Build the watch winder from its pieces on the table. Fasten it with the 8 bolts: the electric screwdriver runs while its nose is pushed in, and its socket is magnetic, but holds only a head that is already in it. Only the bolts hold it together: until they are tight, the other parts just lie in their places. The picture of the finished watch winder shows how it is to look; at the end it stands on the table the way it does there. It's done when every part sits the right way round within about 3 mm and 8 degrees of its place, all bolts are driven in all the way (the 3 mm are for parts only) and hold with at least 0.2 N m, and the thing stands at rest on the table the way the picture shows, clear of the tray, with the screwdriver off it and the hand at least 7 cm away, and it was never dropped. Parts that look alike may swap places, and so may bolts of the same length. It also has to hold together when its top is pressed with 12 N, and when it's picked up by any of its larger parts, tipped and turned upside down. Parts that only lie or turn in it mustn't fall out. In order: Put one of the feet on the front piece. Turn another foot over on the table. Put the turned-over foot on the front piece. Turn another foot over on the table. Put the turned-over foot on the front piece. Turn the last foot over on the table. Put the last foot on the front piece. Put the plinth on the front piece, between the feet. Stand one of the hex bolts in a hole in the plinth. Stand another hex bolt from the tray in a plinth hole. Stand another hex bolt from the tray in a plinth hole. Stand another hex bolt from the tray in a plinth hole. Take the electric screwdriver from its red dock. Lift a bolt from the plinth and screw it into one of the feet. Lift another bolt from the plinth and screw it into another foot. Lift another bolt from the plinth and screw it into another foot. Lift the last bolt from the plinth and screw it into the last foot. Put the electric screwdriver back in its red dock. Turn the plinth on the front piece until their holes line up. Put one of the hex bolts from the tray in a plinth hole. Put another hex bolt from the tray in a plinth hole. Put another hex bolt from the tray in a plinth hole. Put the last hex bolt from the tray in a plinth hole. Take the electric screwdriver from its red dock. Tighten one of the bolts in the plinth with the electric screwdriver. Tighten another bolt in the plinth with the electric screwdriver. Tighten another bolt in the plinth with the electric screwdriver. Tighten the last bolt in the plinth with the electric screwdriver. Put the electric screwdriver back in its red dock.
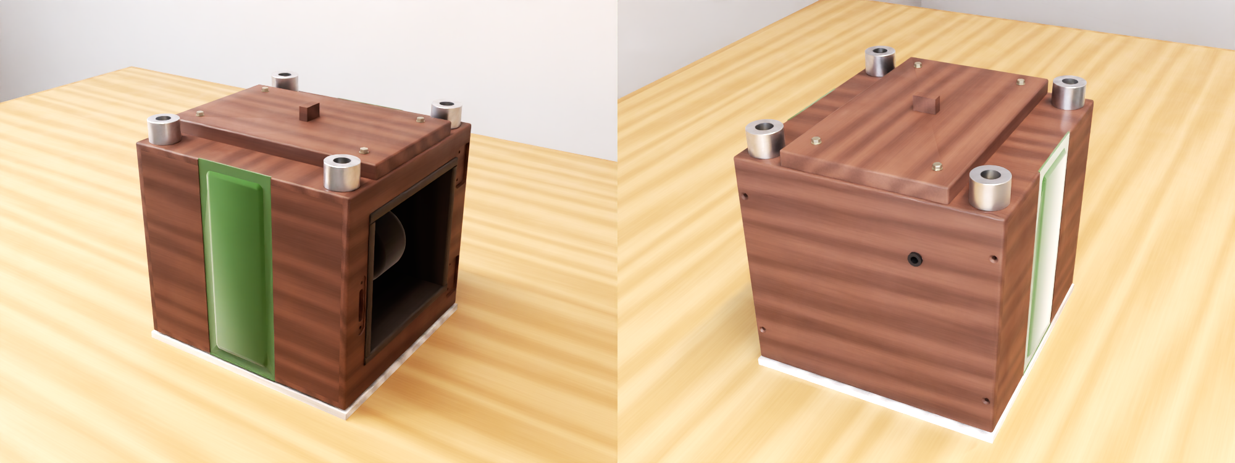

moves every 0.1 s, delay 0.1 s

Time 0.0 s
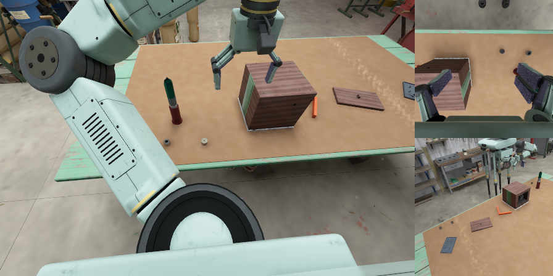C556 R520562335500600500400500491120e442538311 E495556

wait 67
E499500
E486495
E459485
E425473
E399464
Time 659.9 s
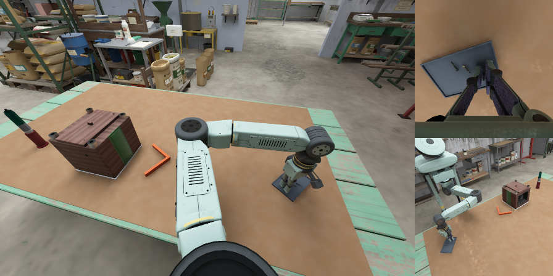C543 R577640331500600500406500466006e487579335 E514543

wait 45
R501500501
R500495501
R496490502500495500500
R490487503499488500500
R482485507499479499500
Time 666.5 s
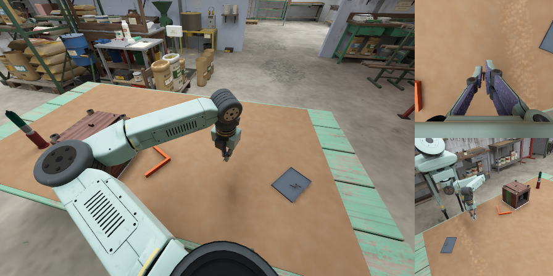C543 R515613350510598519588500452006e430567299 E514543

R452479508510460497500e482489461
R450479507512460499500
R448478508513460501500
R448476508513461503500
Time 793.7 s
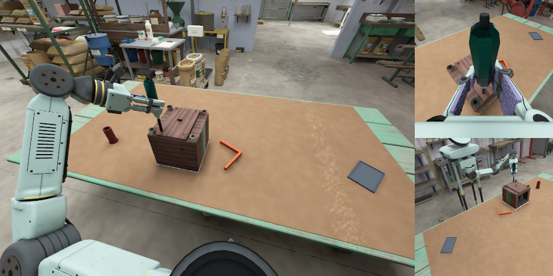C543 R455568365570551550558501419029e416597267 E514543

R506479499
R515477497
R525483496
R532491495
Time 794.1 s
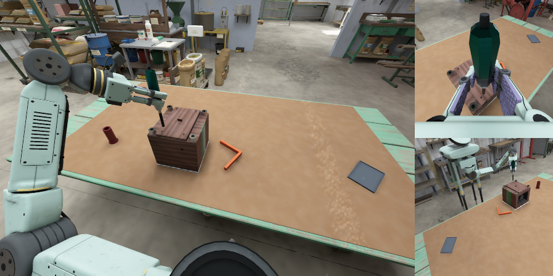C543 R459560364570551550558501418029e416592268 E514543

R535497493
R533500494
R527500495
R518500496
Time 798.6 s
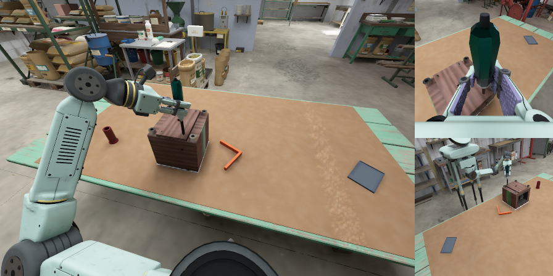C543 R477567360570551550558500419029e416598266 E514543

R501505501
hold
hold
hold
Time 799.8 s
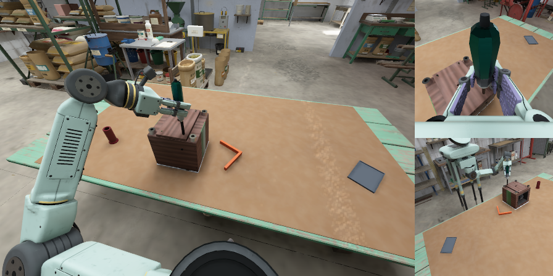C543 R477568360570551550558500419029e416599266 E514543

hold
R501505501
hold
hold
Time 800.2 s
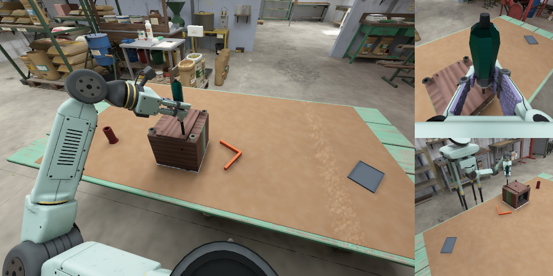C543 R477568360570551550558500419029e416599266 E514543

hold
R501505501
hold
hold
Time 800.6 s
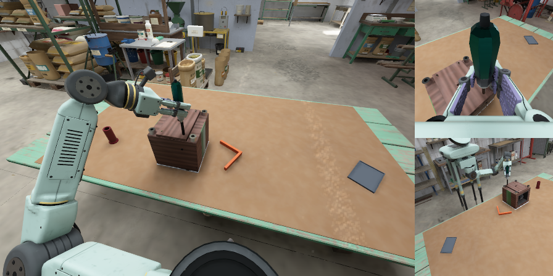C543 R477568360570551550558500419029e416599266 E514543

hold
R501505501
hold
hold
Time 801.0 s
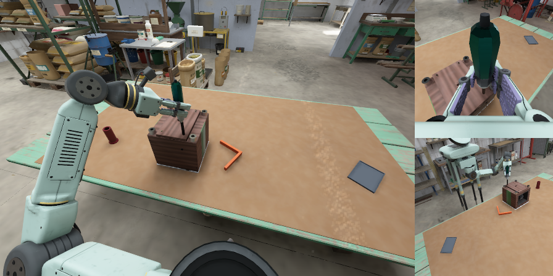C543 R477568360570551550558500419029e416599266 E514543

hold
R501505501
hold
hold
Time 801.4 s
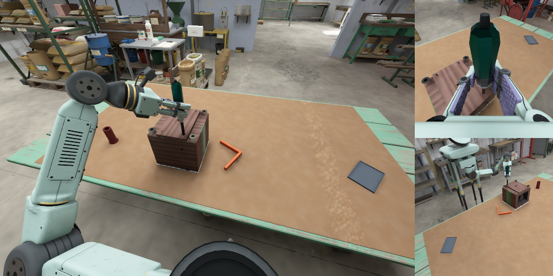C543 R477568360570551550558500419029e416600266 E514543

hold
R501505501
hold
hold
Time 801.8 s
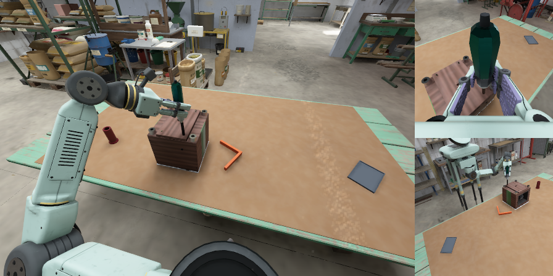C543 R477569360570551550558500419029e417600266 E514543

hold
R501505501
hold
hold
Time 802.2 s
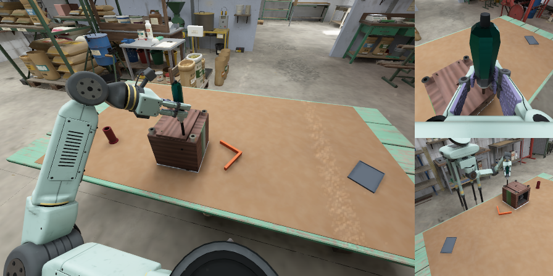C543 R477569360570551551559499419029e416600266 E514543

hold
hold
hold
hold
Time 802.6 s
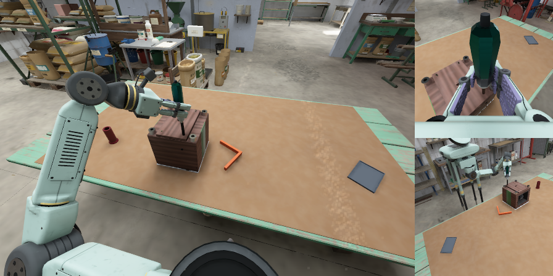C543 R477569360570551550558500419029e417600266 E514543

hold
hold
hold
hold
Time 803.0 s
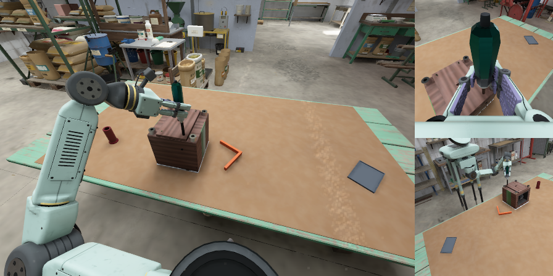C543 R477569360570551550558500419029e417600266 E514543

Re506515510
hold
hold
hold
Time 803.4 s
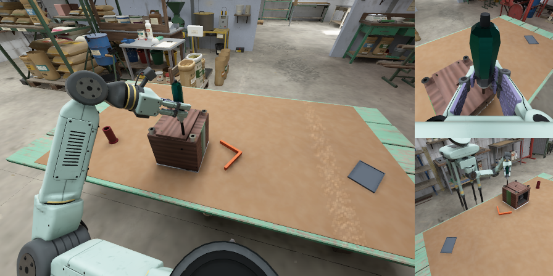C543 R477568360570551550558500419029e418602269 E514543

hold
hold
hold
hold
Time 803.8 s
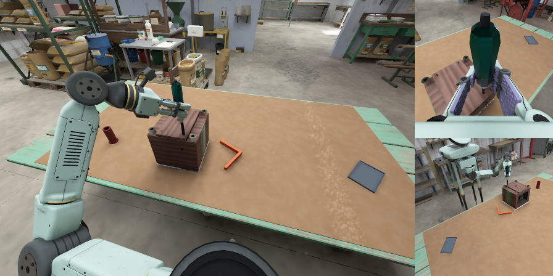C543 R477568360570551550558500419029e418603269 E514543

hold
hold
hold
hold
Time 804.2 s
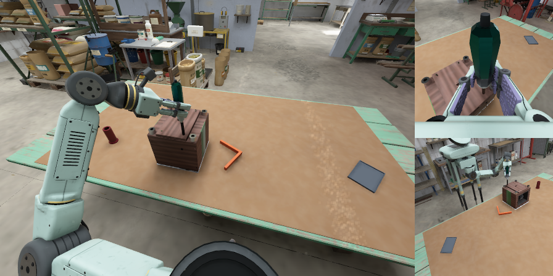C543 R477568360570551550558500419029e418603269 E514543

hold
hold
hold
hold
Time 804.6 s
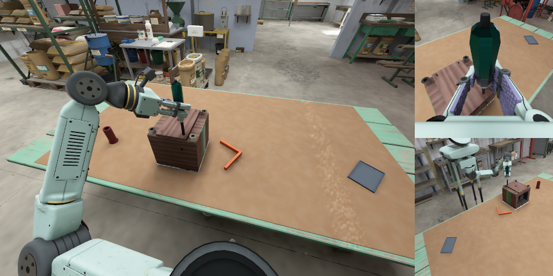C543 R477568360570551550558500419029e418603269 E514543

hold
hold
hold
hold
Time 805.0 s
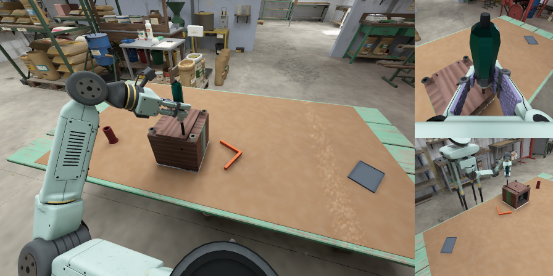C543 R477568360570551550558500419029e418603269 E514543

hold
hold
hold
hold
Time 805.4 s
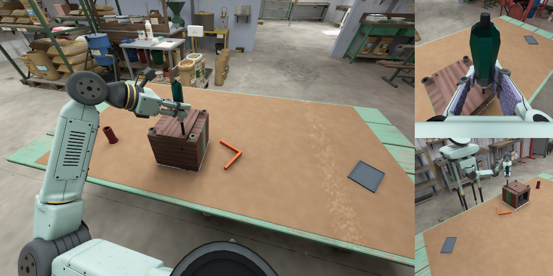C543 R477568360570551550558500419029e418603269 E514543

hold
hold
hold
hold
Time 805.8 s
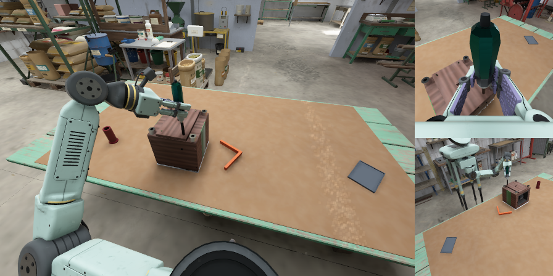C543 R477568360570551550558500419029e418603269 E514543

hold
hold
hold
hold
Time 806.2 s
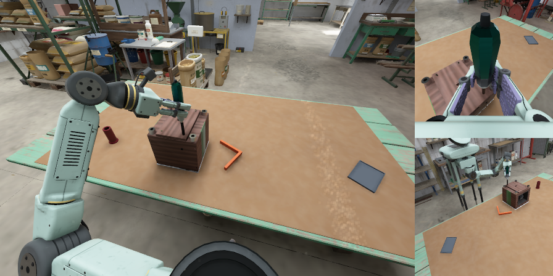C543 R477568360570551550558500419029e418603269 E514543

hold
hold
hold
R501500501
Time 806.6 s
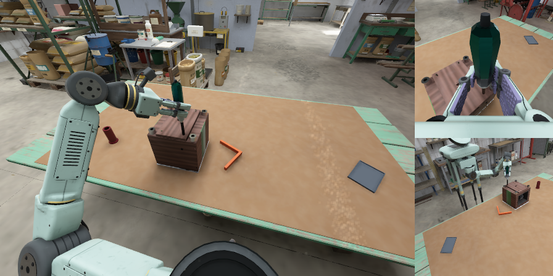C543 R477568360570551550558500419029e418603269 E514543

R501494501
R501484501
R501475503
R504475516501499500500
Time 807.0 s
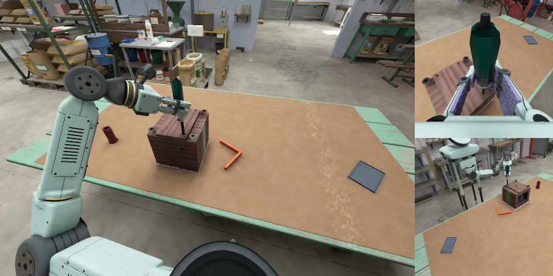C543 R477565360570551549558499418029e417599269 E514543

R509483531
R513492541
R513496544
R512498544
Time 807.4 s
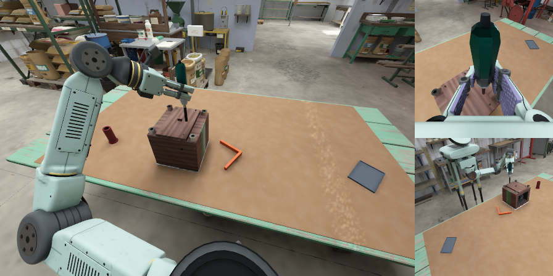C543 R481558374570551549558499419029e420589283 E514543

R512500544
R511501541
R510502538
R507501529
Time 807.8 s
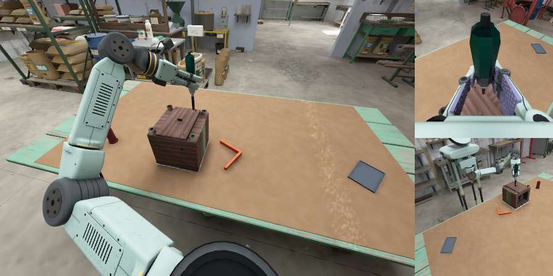C543 R485558390570551549558499419029e425585293 E514543

R505500518
R502499510
R502500507
hold
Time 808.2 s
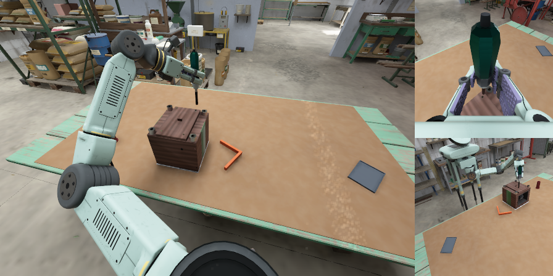C543 R488558399570551550559499419029e429583299 E514543

R500500501
hold
hold
hold
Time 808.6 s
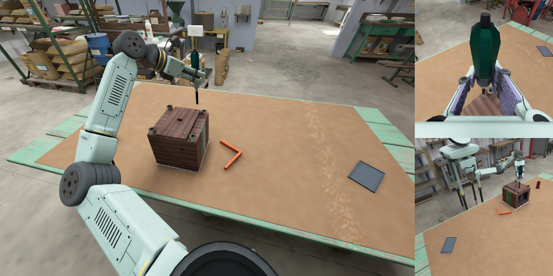C543 R488558400570551550559500419029e430583300 E514543

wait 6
R499500499
R499502498
R498505498
R497507498
R496507497
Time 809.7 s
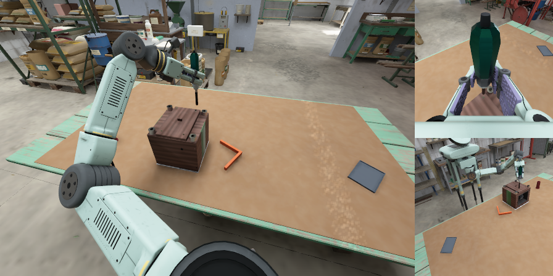C543 R488560400570551550559500419029e429584299 E514543

R496507497499500499500
R497507498
R499506499
R500504499
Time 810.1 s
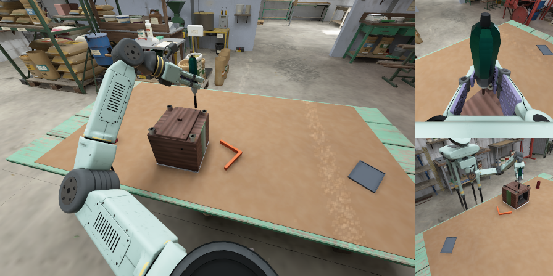C543 R486563399570551550559498419029e428586297 E514543

R500503499
R500503500
R500503500
hold
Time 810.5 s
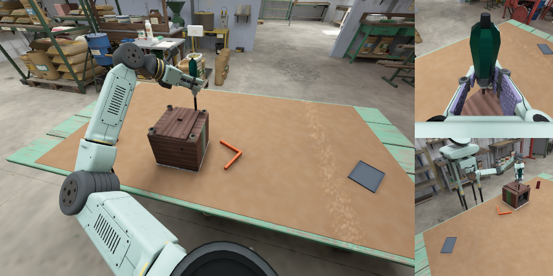C543 R486565399570551550559499419029e428588297 E514543

hold
hold
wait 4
R500503500
R500504500
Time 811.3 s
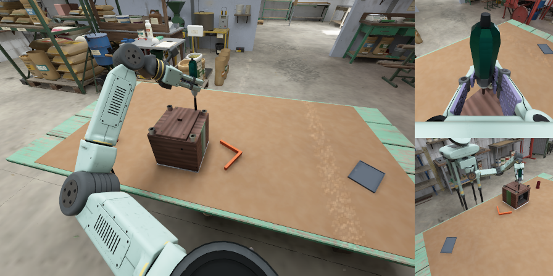C543 R486565399570551550559499419029e428588297 E514543

R500504500
R500504501
R500504501
hold
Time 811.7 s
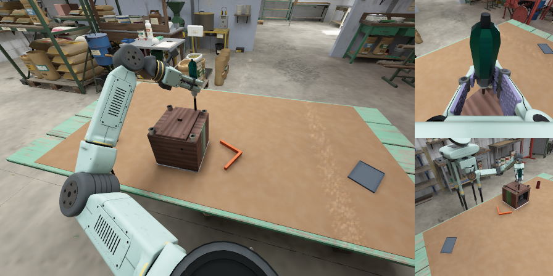C543 R486566399570551550559499419029e428589297 E514543

hold
hold
R501500500
R501499500
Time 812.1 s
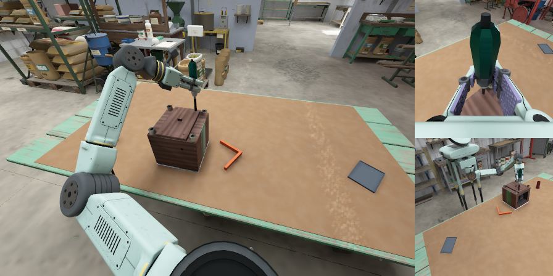C543 R486566399570550550559499419029e428589297 E514543

hold
hold
hold
R500500500500500500500
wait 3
R500502500
R500504500
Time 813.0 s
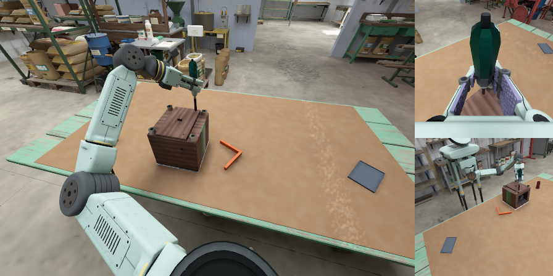C543 R486566399570551550559499419029e428588297 E514543

R500505500
R500505501
R501505501
R501505501
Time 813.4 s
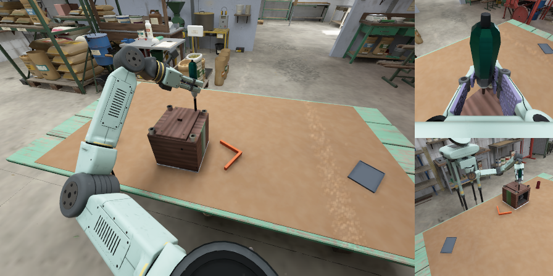C543 R486566399570550550559499419029e428589296 E514543

R501505500
R500505501
R501505501
R501506501
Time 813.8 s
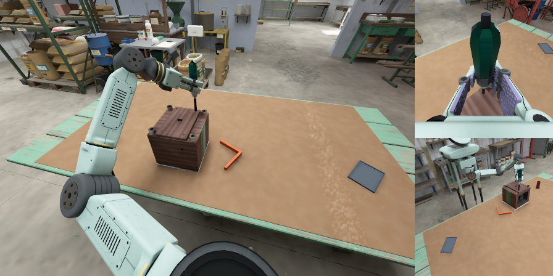C543 R486567399570550551559499419029e428589296 E514543

hold
hold
R500506501
hold
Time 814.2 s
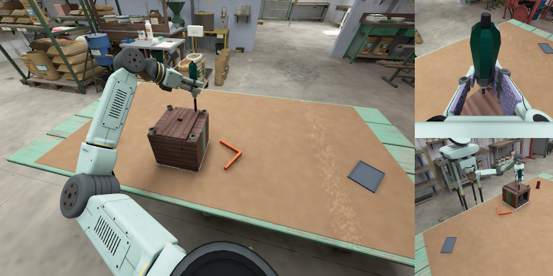C543 R486567399570550551559499419029e428590296 E514543

R501506501
R501506501
hold
R501507501
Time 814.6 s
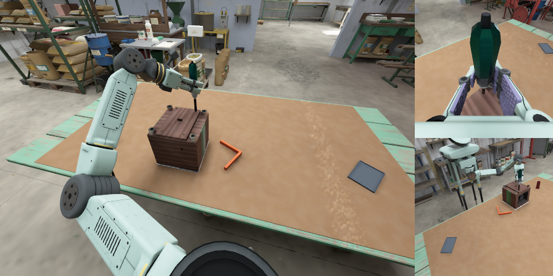C543 R486567399570550551559499419029e428590296 E514543

hold
hold
hold
hold
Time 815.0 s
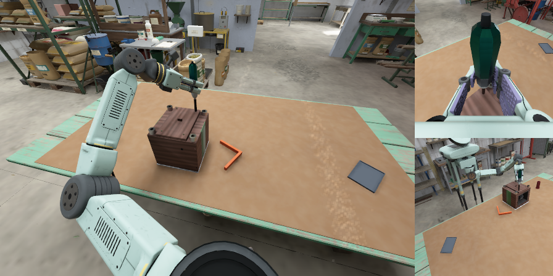C543 R486568399570550551559499419029e428590296 E514543

hold
hold
hold
R501507501
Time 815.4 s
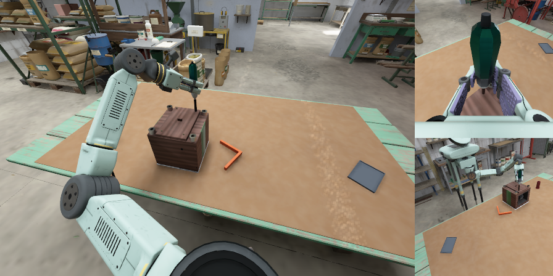C543 R486568399570550551559499419029e428590296 E514543

hold
hold
hold
hold
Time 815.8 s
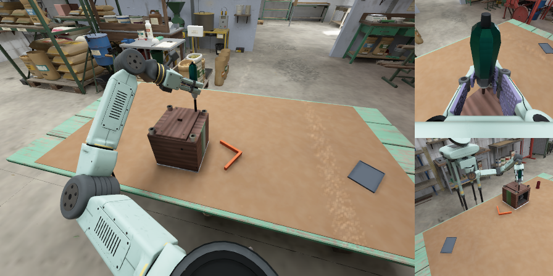C543 R486568399570550551559500419029e428590296 E514543

hold
hold
hold
R501506501
